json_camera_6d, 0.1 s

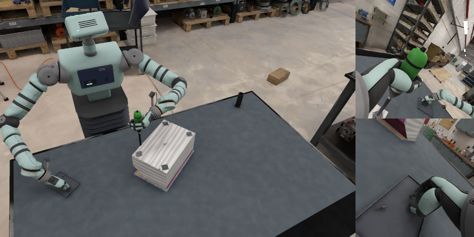R -583 356 1255, 3 58 82, 91 32 -26, 0, tips 15 34 89, 16 45 90, 6 36 58. L -218 25 1096, -98 19 6, -10 -73 67, 0, tips 12 -34 103, 17 -39 103, 4 -37 101. Base. Camera 1151, 5 -72 -69
{"right": {"position": [-0.583, 0.356, 1.255], "rotation": [0.411, -0.752, 0.515, 0.911, 0.320, -0.259], "gripper": 0.000, "thumb": [0.015, 0.034, 0.089], "index": [0.016, 0.045, 0.090], "middle": [0.006, 0.036, 0.058]}, "left": {"position": [-0.218, 0.025, 1.096], "rotation": [-0.174, -0.654, -0.736, -0.101, -0.731, 0.674], "gripper": 0.000, "thumb": [0.012, -0.034, 0.103], "index": [0.017, -0.039, 0.103], "middle": [0.004, -0.037, 0.101]}, "base": [0.000, 0.000, 0.000]}

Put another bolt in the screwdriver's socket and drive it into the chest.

{"right": {"position": [-0.583, 0.356, 1.255], "rotation": [0.411, -0.752, 0.516, 0.911, 0.320, -0.259], "gripper": 0.000, "thumb": [0.015, 0.037, 0.088], "index": [0.017, 0.042, 0.089], "middle": [0.006, 0.036, 0.056]}, "left": {"position": [-0.218, 0.025, 1.096], "rotation": [-0.178, -0.653, -0.736, -0.102, -0.731, 0.674], "gripper": 0.000, "thumb": [0.019, -0.053, 0.095], "index": [0.015, -0.020, 0.092], "middle": [0.004, -0.036, 0.101]}, "base": [0.000, 0.000, 0.000]}
